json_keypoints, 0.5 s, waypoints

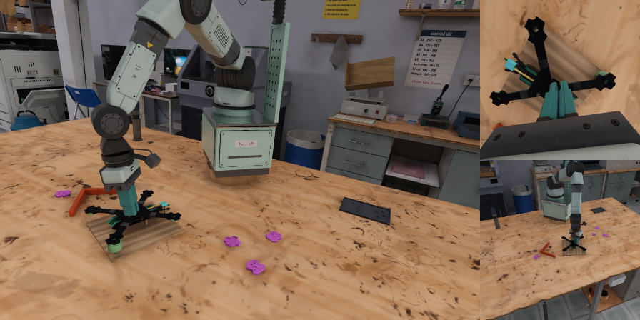R 347 308 833, -13 4 -99, 32 95 0, 6. Camera 286 953 1220, -29 -88 -37, -96 29 7
{"arm": {"points": [361.7, 302.9, 952.4, 342.4, 295.4, 833.5, 350.8, 320.0, 833.4]}}

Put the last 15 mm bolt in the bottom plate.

{"arm": {"points": [350.3, 304.8, 951.2, 341.9, 297.2, 831.3, 348.4, 316.2, 831.3]}}
